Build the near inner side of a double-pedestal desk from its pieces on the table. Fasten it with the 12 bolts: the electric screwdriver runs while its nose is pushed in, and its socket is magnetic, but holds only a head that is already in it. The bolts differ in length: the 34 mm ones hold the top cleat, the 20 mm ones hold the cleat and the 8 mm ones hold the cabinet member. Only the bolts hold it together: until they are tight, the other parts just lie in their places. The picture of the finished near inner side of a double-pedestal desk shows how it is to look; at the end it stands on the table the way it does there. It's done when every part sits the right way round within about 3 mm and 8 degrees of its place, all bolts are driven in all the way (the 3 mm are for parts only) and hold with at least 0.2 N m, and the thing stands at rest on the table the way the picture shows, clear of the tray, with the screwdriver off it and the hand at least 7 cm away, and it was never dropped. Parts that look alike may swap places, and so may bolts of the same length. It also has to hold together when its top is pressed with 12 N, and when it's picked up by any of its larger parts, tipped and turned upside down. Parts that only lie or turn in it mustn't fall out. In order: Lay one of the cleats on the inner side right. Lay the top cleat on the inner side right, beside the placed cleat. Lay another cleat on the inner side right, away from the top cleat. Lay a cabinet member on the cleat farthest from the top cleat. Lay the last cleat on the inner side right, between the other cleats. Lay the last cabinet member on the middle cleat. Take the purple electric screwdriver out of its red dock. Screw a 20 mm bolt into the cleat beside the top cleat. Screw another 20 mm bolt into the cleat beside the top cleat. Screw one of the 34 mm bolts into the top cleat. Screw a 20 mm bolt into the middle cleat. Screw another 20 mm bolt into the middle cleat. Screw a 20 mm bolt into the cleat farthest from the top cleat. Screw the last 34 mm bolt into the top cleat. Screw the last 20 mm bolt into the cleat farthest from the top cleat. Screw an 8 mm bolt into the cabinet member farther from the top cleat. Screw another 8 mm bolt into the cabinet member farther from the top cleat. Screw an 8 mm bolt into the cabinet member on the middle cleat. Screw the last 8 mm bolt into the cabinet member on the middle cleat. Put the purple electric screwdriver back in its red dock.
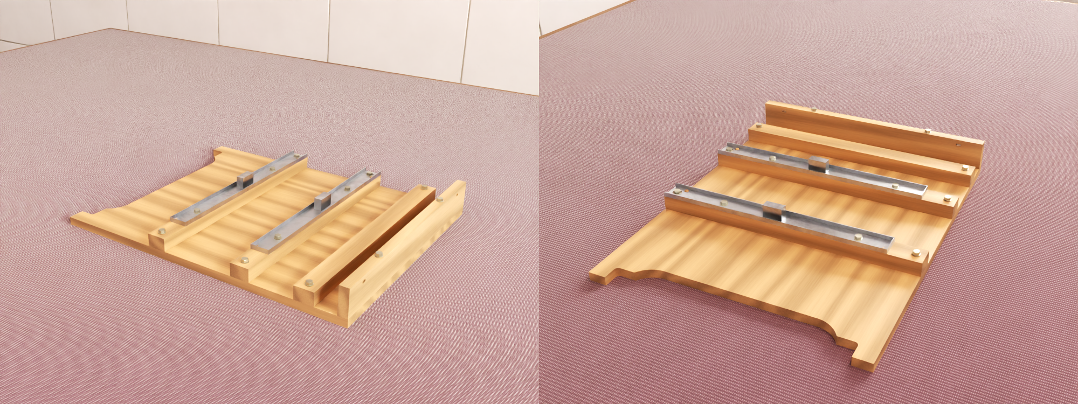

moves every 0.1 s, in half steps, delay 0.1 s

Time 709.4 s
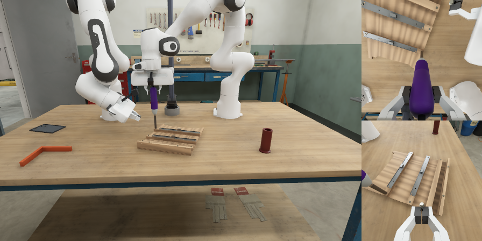C520 R458577468582557503503500400002e399450528 L471557501501600501400501497033e561447549

hold
hold
hold
hold
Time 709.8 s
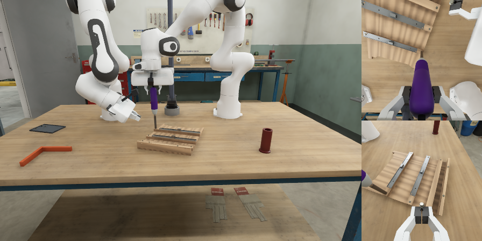C520 R458577468582557503503500400002e399450528 L471557501501600501400501497033e561447549

hold
hold
hold
hold
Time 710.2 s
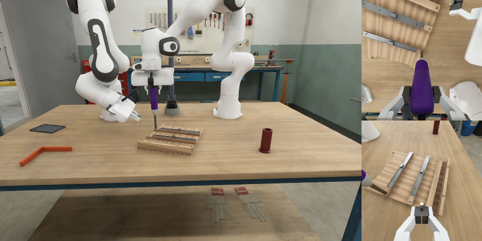C520 R458577468582557503503500400002e399450528 L471557501501600501400501497033e561447549

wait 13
R509502501 L503506501
R522506501 L503504501
R543512502 L503502501
R558518503 L503500501501500502500
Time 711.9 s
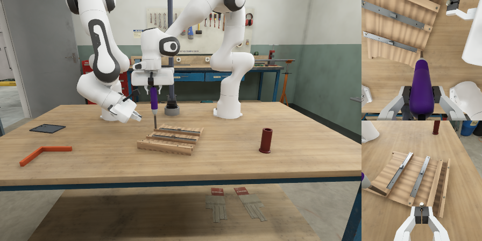C520 R460578469582556503504500400002e400451527 L471557501501600501400501497033e562447550

R569518504 L510500503498500507500
R568516502 L519500506498500511500
R553512501 L530500513496500518500
R535508503 L537504517494500525500
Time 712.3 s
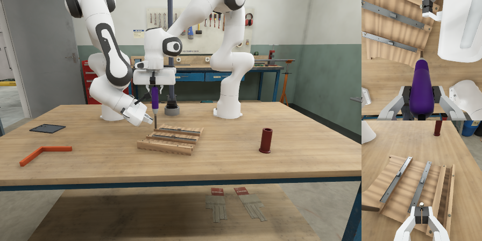C520 R474582469582556503504500400002e402454520 L473556501497600500400497497033e562446554

R517504501 L543508519491500529500
L546510516493500530500
R500500500 L548512515491500529500
L548516515491498529500
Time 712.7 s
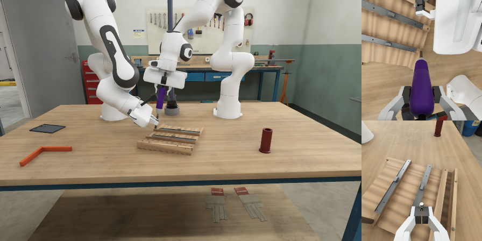C520 R478583469582557503503500400002e403456517 L481557504475597494403475498034e565444571

L542516513491498524500
L537514510494498519500
L532506508496500514500
L527496505497500510500
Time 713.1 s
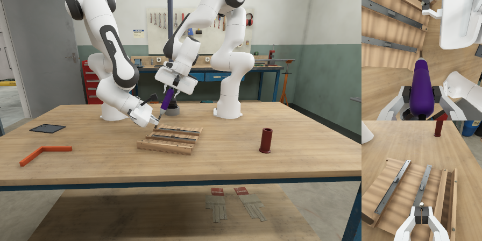C520 R478583469582557503503500400002e403456518 L491560507455588487411455500034e570443575

L521480493
L518466477502500499500
L516452454506500498500
L514444436506500498500
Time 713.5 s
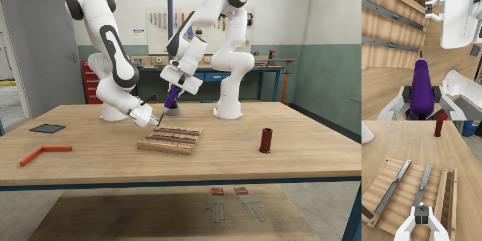C520 R478583469582557503503500400002e403456518 L495557506453588487412453501034e573443579

L514442423506500500500
L513442420506502500500
L512444418508502497500
L512444418508500497500
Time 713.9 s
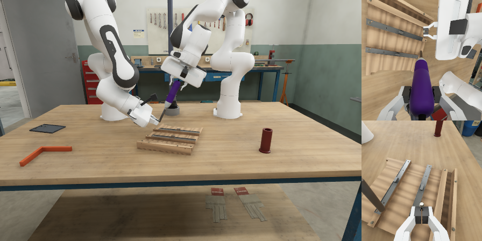C520 R478583469582557503503500400002e403456518 L498544489455589493411455499034e573443578

L511448422506500500500
L508454432504500501500
L506466449
L506478468502500499500
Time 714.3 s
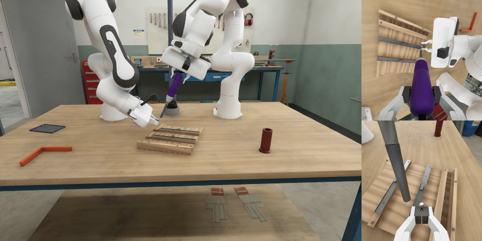C520 R478583469582557503503500400002e403456518 L500535473457590498410457497034e572443571

L503490484
hold
hold
hold
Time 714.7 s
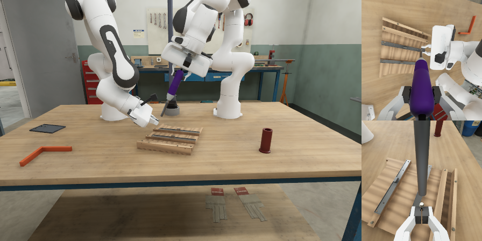C520 R478583469582557503503500400002e403456518 L501533470458591498410458497034e572443569

hold
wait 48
R500500500500500500505
R502498499
R504494499
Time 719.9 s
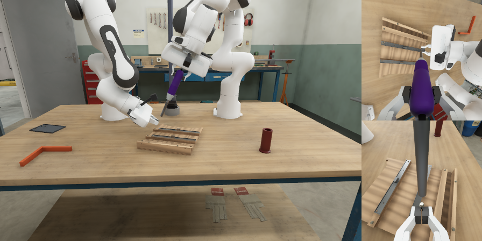C520 R478583469582557503503500400002e403456518 L501533470458591498410458497034e572443570

R506490500
R509488501
R509488501
R508488499
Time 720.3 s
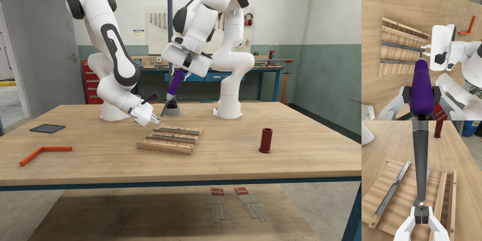C520 R480581469582557503503500400002e404455520 L501533470458591498410458497034e572443570

R506486500
R504486501
R504488501
R506490500 L500498500
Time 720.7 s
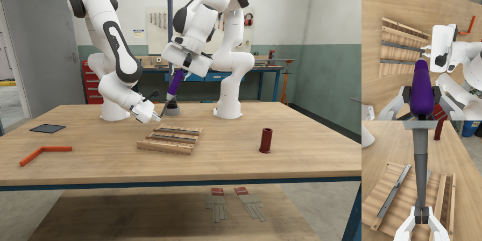C520 R481578469582557503503500400002e404453522 L501533470457590499410457497034e572443570

R506490500 L498500501500500500500
R504490501
R504492501
hold
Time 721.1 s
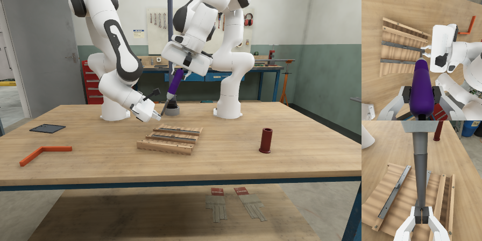C520 R481577469582557503503500400002e405453523 L501532470458591499409458497034e572443570

R504494501
hold
R504496501
R502500499
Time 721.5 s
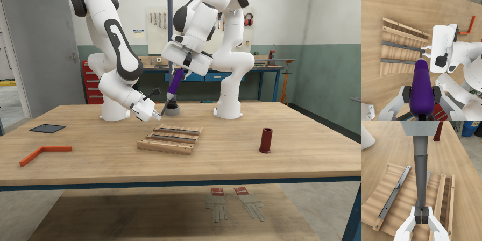C520 R481577469582557503503500400001e405453523 L501532470458591499409458497034e572443570

hold
R500500500
R501500502
R501502502
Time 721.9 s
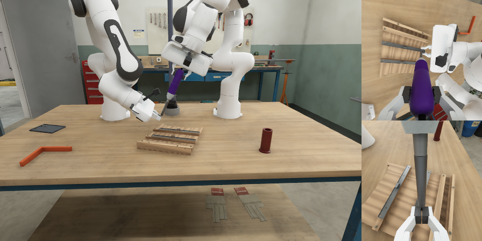C520 R481577469582557503503500400001e405453522 L501532470458591499409458497034e572443570

R502500499
hold
hold
hold
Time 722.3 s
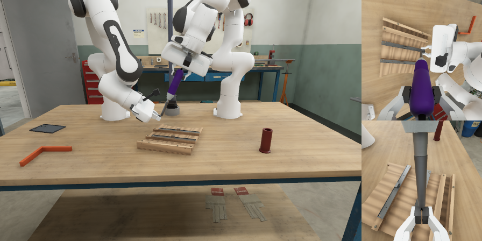C520 R481578469582557503503500400002e404453522 L501532470458591498409458497034e572443570

Re525494512
hold
hold
hold
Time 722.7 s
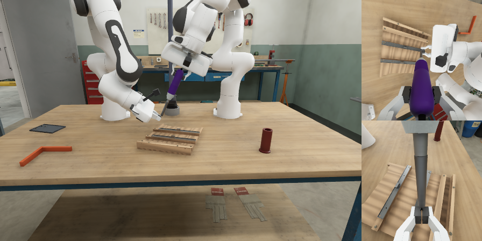C520 R481578469582557503504500400002e408453524 L501532470458591499409458497034e572443570

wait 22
R503498501499500498490
R500502500
R498506501
R496512499
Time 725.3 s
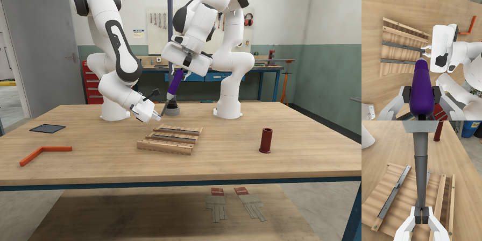C520 R481578469583556503503500400002e407453523 L501532470458591499409458497034e572443570

R489518499499500503500
R476520498497498503500
R458518495492496507500
R436516492487492513500
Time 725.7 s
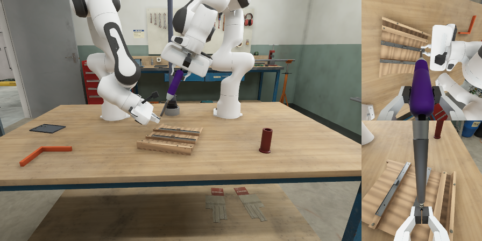C520 R478581469582557503505498400002e406454521 L501533471458591499409458497034e572443569

R419514492484488516500
R403510487481486519500
R393508490482484521500
R391502491482484521500
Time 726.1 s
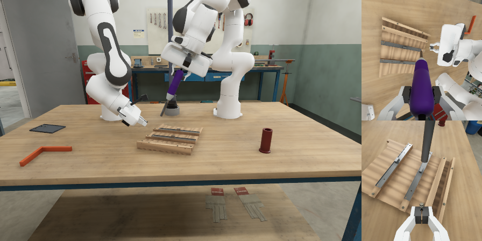C520 R460584467574567502515487402002e403451525 L501533470458591499409458497034e572443569

R391500497483484518500
R391500503485484518500
R391502510487486517500
R392502512487486517500
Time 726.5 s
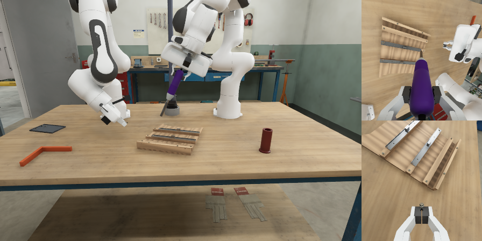C520 R440584467566575502527479406002e401449530 L501533470458591499409458497034e572443569

R392502512487486517500
R393502513489484517500
R394502513491484516500
R395502515491486516500
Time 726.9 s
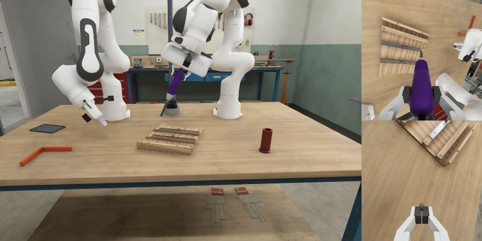C520 R417584469557582501540473412002e398447535 L501533470458591499409458497034e572443569

R395502515491486516500
R394504517491486516500
R395508521493486515500
R396510525493486515500
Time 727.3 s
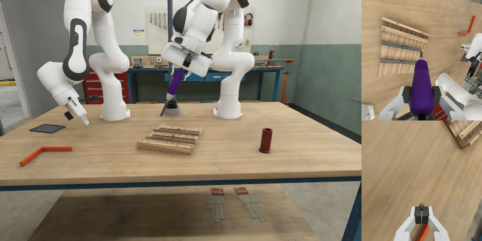C520 R395585472548588501552472419002e394446538 L501533470458591499409458497034e572443569

R398510529493484515500
R398512530493484515500
R399512532493484517500
R398514537493484517500
